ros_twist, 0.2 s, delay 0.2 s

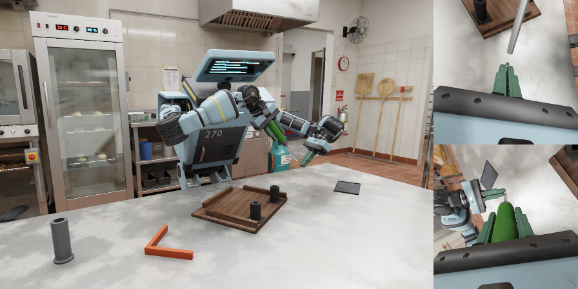R 485 47 254, 11 63 -77, -5 -77 -64, 34. L 504 172 122, -13 -65 -75, -98 18 1, 2. Base. Camera 1323 -665 421, -87 45 -19, 46 89 -1

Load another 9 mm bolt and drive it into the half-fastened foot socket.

right_twist: {linear: {x: 0.000, y: 0.000, z: 0.000}, angular: {x: 0.00, y: 0.00, z: 0.00}}
right_gripper: {position: 0.024}
left_twist: {linear: {x: 0.000, y: -0.005, z: 0.003}, angular: {x: 0.00, y: 0.00, z: 0.00}}
left_gripper: {position: 0.003}
cmd_vel: {linear: {x: 0.000, y: 0.000}, angular: {z: 0.00}}
